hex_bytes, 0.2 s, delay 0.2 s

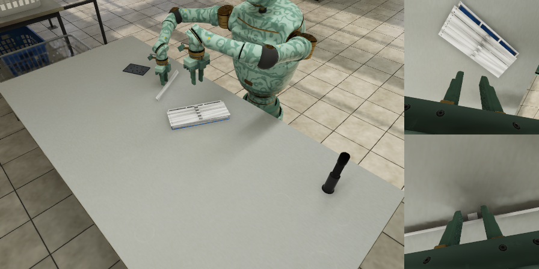R -232 937 1416, 0 100 0, 32 0 95, 34. L -29 713 1083, 0 100 0, 77 0 64, 30. Base. Camera 965, -1 70 72, 100 1 0

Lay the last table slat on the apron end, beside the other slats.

7A07FD806800800800AFD800800800800800800BA8800800800
